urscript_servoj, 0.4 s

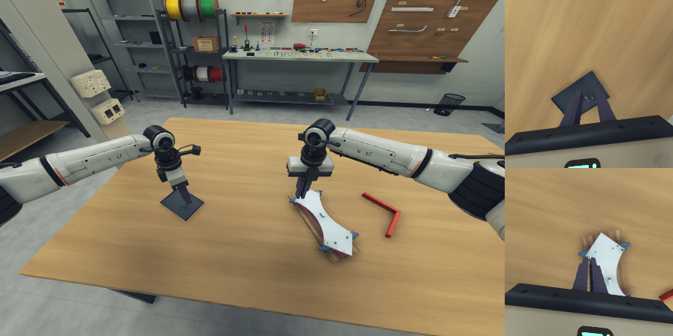R joints 76 32 -85 81 -101 86 49, 527 -175 75, 0 0 -100, 1 -100 0, 6. L joints 76 40 -87 79 -99 81 -18, 530 245 54, -1 -2 -100, -85 -53 2, 30. Torso joints 356. Base. Head 0 44. Camera 152 0 570, 72 0 -69, 0 -100 0
servoj([1.3319, 0.5593, -1.4812, 1.4169, -1.7659, 1.5012, 0.8507]) # right
rq_move(243) # right
servoj([1.3197, 0.6960, -1.5235, 1.3872, -1.7206, 1.4189, -0.3227]) # left
rq_move(196) # left
set_torso([0.356])
set_base([0.000, 0.000, 0.0000])
set_head([-0.0016, 0.7663])

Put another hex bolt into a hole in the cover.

servoj([1.3320, 0.5595, -1.4816, 1.4184, -1.7668, 1.5013, 0.8514]) # right
rq_move(255) # right
servoj([1.3093, 0.6920, -1.5367, 1.3891, -1.7455, 1.4036, -0.3456]) # left
set_base([0.000, 0.000, 0.0004])
